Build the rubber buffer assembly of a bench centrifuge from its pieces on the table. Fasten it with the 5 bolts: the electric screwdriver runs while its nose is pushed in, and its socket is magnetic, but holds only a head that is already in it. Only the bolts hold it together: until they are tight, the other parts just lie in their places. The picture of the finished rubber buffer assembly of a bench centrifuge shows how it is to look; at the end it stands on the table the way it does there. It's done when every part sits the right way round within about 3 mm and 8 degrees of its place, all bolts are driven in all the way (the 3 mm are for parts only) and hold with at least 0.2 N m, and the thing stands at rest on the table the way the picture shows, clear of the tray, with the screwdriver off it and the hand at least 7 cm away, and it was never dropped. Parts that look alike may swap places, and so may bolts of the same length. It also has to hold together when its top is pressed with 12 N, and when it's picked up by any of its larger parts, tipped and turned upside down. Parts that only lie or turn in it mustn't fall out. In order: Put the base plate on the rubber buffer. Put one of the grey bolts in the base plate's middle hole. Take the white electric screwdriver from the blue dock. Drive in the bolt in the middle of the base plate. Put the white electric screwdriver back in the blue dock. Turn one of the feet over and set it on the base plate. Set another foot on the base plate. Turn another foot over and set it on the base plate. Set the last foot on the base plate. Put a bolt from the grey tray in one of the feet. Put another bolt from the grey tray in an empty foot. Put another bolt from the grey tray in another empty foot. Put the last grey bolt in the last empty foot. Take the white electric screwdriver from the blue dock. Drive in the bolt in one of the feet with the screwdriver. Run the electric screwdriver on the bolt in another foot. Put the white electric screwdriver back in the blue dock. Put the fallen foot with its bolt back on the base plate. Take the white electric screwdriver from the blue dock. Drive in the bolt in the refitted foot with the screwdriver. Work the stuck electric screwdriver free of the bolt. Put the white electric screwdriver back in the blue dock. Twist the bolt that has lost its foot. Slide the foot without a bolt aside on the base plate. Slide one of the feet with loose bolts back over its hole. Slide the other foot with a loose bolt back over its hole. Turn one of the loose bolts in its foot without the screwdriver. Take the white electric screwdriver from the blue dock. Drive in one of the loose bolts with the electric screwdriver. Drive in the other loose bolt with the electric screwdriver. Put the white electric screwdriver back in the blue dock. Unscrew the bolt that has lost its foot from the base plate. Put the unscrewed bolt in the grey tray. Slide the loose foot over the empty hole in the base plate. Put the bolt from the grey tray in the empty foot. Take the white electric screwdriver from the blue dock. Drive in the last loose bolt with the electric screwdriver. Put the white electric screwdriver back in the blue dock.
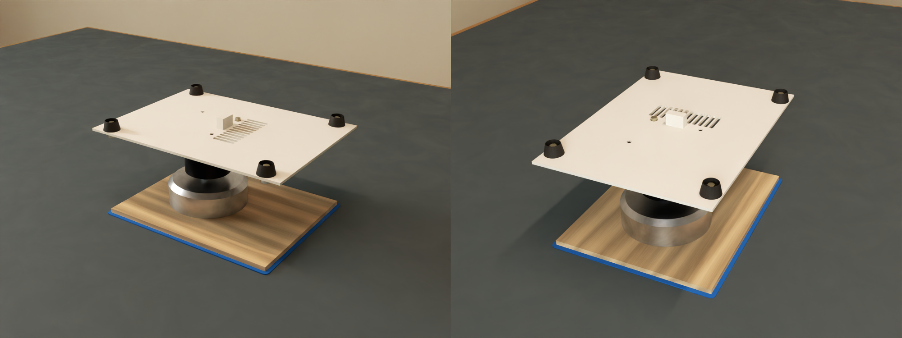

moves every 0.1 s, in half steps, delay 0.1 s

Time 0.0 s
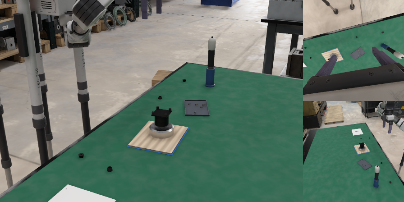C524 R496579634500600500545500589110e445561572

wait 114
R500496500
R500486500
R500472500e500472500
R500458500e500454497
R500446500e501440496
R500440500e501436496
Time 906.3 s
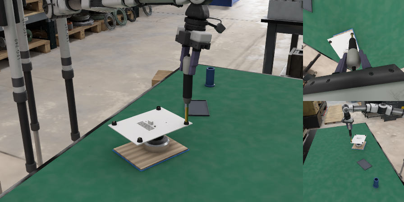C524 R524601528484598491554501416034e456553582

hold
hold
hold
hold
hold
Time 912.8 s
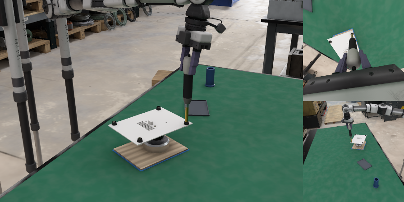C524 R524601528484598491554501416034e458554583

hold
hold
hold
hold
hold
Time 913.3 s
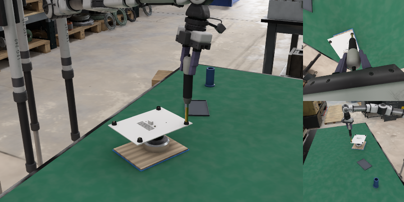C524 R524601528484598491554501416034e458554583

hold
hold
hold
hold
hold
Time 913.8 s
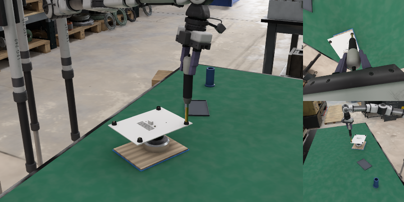C524 R524601528484598491554501416034e458554583

hold
hold
hold
hold
hold
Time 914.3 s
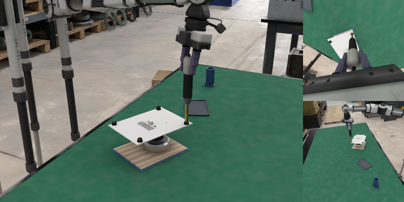C524 R524601528484598491554501416034e458554583

hold
hold
hold
hold
hold
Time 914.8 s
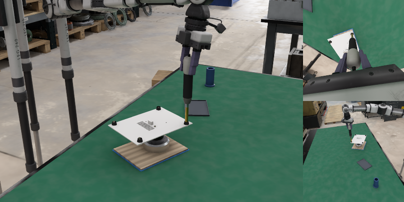C524 R524601528484598491554501416034e458554583

hold
hold
hold
hold
hold
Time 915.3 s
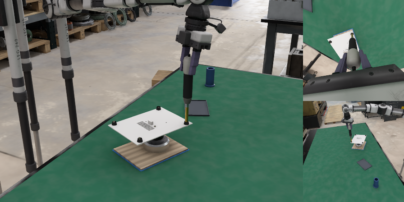C524 R524601528484598491554501416034e458554583

hold
hold
hold
hold
hold
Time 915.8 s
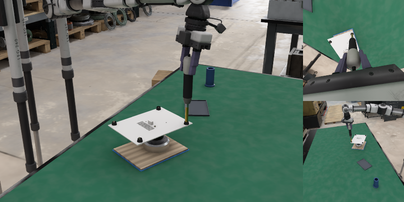C524 R524601528484598491554501416034e458554583

hold
hold
hold
hold
hold
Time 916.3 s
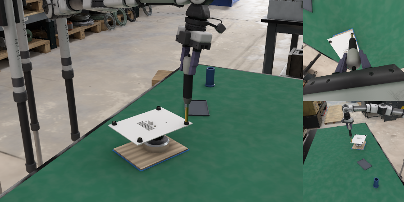C524 R524601528484598491554501416034e458554583

hold
hold
hold
hold
hold
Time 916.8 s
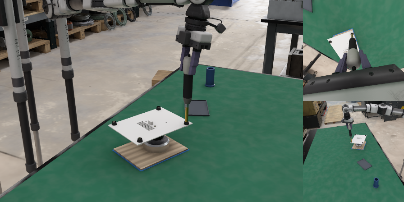C524 R524601528484598491554501416034e458554583

hold
hold
hold
hold
hold
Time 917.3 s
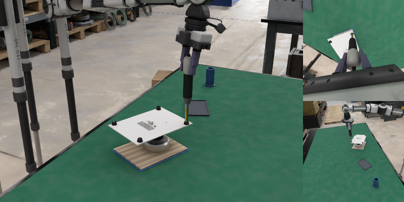C524 R524601528484598491554501416034e458554583

hold
hold
hold
hold
hold
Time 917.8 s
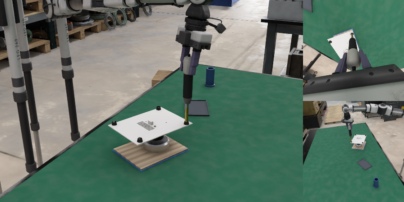C524 R524601528484598491554501416034e458554583

hold
hold
hold
hold
hold
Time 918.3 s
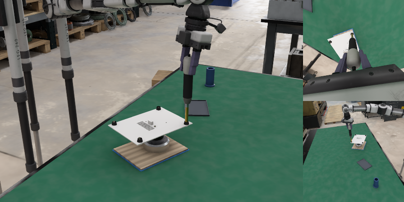C524 R524601528484598491554501416034e458554583

hold
hold
hold
hold
hold
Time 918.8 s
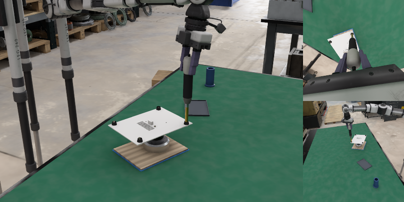C524 R524601528484598491554501416034e458554583

hold
hold
hold
hold
hold
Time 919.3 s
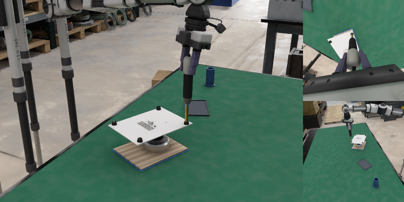C524 R524601528484598491554501416034e458554583

hold
hold
hold
hold
hold
